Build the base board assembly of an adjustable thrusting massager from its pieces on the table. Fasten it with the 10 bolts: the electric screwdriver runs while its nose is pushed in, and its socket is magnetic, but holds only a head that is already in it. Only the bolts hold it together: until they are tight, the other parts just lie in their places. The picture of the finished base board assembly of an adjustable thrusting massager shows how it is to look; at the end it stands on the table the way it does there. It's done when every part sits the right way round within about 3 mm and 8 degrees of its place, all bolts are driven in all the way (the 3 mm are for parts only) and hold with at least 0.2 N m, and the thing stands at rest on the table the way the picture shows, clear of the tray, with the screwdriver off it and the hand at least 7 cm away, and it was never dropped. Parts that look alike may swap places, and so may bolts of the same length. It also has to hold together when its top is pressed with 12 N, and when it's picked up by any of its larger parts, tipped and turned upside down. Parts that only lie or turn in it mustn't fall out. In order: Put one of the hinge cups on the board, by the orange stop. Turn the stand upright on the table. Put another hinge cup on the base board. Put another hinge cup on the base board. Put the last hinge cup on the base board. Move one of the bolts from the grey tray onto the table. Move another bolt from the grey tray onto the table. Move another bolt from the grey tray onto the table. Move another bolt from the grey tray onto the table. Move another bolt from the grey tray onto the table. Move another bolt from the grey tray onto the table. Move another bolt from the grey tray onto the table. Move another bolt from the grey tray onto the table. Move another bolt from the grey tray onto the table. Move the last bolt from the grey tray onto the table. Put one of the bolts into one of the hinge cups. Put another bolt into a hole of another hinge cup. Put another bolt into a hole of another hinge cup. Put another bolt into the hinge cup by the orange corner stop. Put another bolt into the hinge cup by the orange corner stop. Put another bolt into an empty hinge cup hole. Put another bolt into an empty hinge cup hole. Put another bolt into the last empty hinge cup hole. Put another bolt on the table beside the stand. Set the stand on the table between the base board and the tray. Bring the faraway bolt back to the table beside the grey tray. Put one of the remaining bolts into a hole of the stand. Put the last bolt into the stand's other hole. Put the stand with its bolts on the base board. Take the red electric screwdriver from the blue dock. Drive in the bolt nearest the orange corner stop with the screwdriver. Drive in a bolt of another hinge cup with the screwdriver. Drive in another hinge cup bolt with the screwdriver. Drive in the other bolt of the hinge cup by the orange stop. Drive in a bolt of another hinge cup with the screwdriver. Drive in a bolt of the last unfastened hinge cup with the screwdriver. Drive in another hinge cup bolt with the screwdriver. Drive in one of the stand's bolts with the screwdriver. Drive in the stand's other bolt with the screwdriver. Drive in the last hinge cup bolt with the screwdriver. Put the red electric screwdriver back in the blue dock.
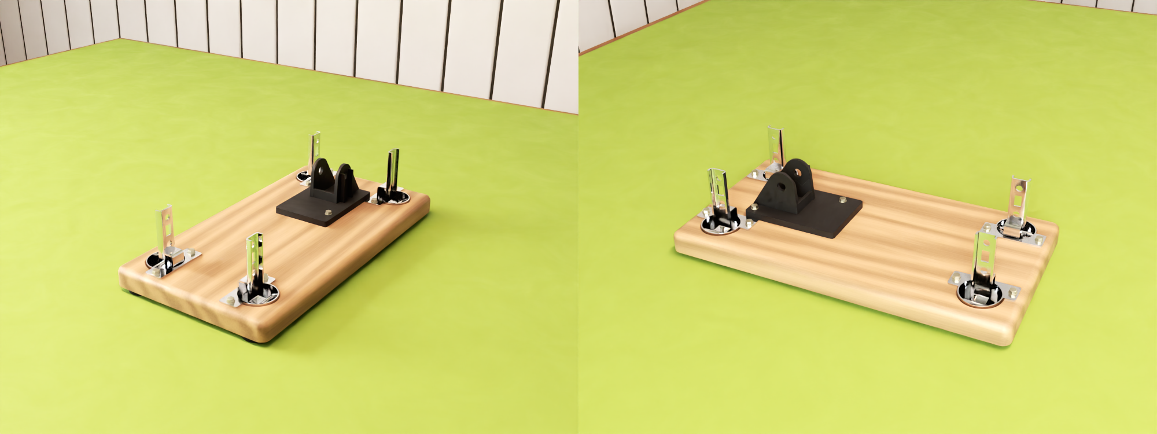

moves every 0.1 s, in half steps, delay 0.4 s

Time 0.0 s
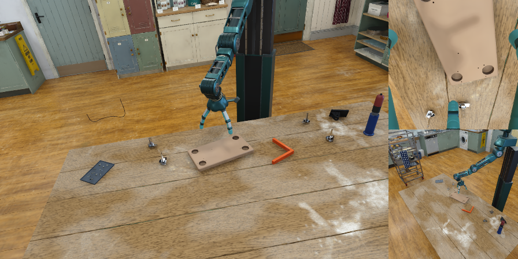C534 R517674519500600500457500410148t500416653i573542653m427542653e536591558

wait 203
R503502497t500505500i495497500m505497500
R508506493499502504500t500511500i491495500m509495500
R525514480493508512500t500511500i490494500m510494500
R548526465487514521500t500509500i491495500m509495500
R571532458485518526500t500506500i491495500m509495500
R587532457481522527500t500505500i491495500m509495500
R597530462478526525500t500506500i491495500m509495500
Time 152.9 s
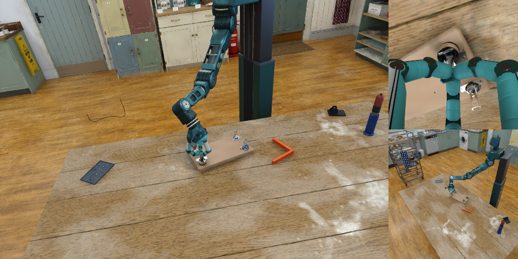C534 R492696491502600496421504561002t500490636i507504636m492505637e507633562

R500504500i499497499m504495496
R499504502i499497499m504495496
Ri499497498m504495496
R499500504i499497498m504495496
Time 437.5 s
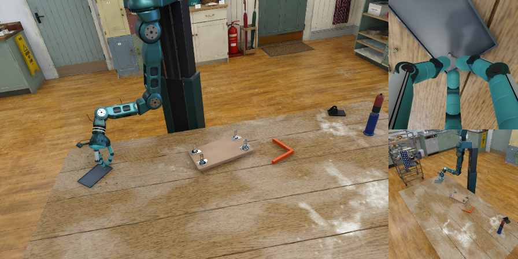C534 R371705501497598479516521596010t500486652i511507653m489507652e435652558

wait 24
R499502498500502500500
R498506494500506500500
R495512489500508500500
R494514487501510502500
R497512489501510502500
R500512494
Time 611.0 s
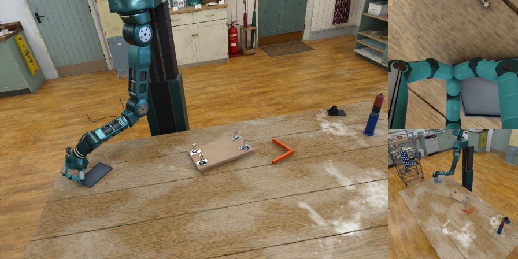C534 R341711481468594492591533524000t500492636i508505636m492504636e421649537

R498502501507500469500
R500502500508500470500
R498502501506500473500
R498502499506500473500
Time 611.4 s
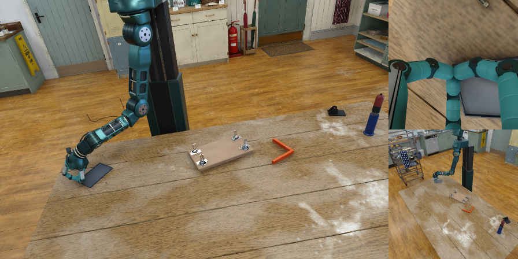C534 R341711481473596493593528524001t500492636i508505636m492504636e419649536

R498502501506500473500
R500500500505500482500
R502498499
R502492499
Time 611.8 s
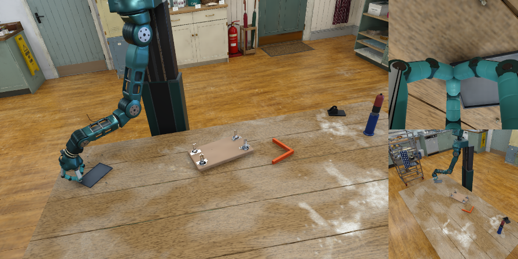C534 R342711481494600498597506525000t500492636i508505636m492504636e411645531

R500488500
R499488496
R498490494
R494492487
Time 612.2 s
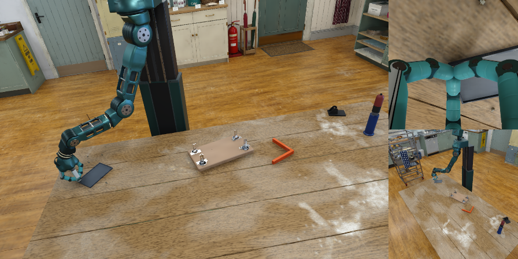C534 R342711481507600502596492525000t500492636i508505636m492504636e405642527

R492494481
R494498487
hold
hold
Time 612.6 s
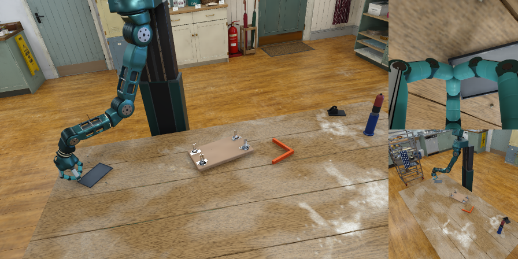C534 R342709481507600502597493525000t500492636i508505636m492504636e405642527

hold
hold
hold
hold
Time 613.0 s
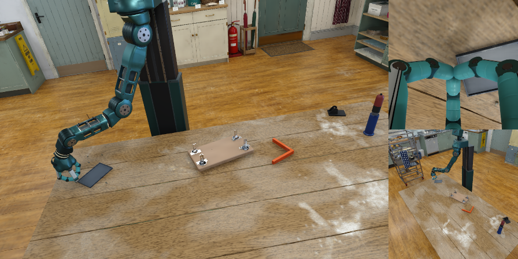C534 R341708478507600502597493525000t500492636i508505636m492504636e403641525

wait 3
R502498499i497498498m503498498
R502494499t500502499
R505492494498502499500i497498499
R514488485493506496500i498499499m502499499
R528488475488508493500
R543488462483512491500t500501499
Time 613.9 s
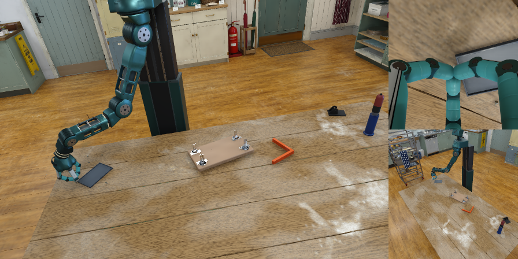C534 R341708478507600502597493525000t500492636i508505636m492504636e404641525

R553490455479514486500
R559490455478516484500
R561490454478518484500
R562488456478518482500
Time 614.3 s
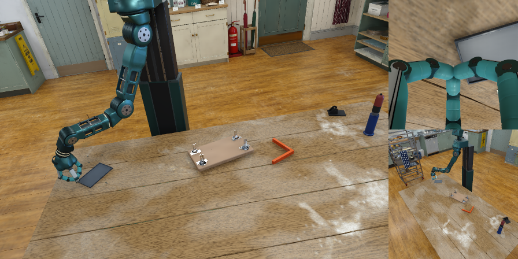C534 R345705474510599494597491521000t500492636i508504636m492504636e405642525

R563486458480516481500
R566486463482516481500
R569484465482518481500
R571484466483518478500
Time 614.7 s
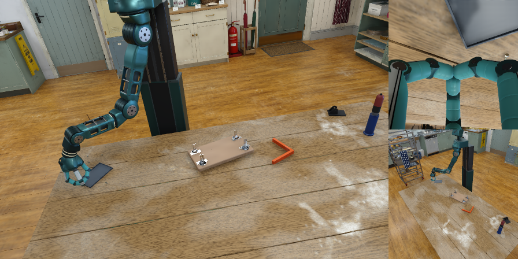C534 R359703463520595476598482511000t500492636i508504636m492504636e410644526

R572482468485516477500
R573482472485516477500
R572482474487518479500
R573482478489518476500
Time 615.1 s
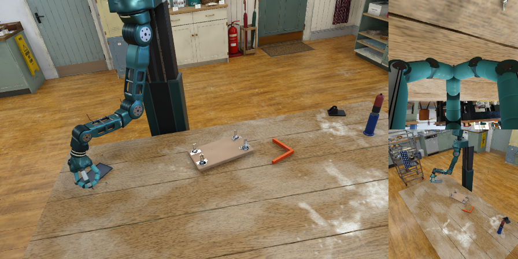C534 R374699454529587460595469501000t500492636i508504636m492504636e415646529

R573482480489518476500m501499499
R573480480489518476500
R574480482491518476500
R575480486492518475500
